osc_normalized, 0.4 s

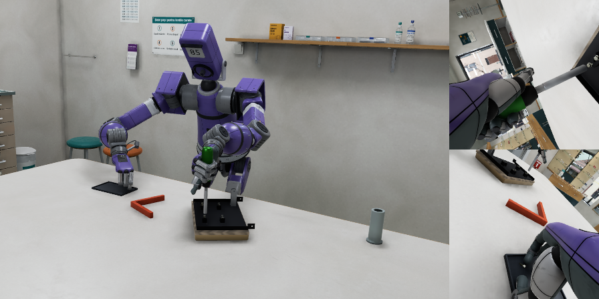R 570 -145 762, 7 7 -100, 72 69 10, 13, tips 18 25 105, 18 62 108, 6 43 74, -10 40 66. L 839 311 933, 59 73 -34, -75 65 10, 0, tips 66 -95 79, 21 -31 72, 5 -28 60, -10 -25 54. Base. Camera 2004 725 1324, -92 -31 -23, -33 94 4

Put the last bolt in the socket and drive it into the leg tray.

[0.000, 0.000, 0.000, 0.000, 0.000, 0.000, 0.67, 0.000, 0.000, 0.000, 0.000, 0.000, 0.000, 0.000, 0.000, 0.000, 0.000, 0.000, 0.000, 0.010, -0.004, -0.044, 0.000, 0.000, 0.000, 1.00, 0.000, 0.000, 0.000, 0.000, 0.000, 0.000, 0.000, 0.000, 0.000, 0.000, 0.000, 0.000, 0.000, 0.000, 0.000]
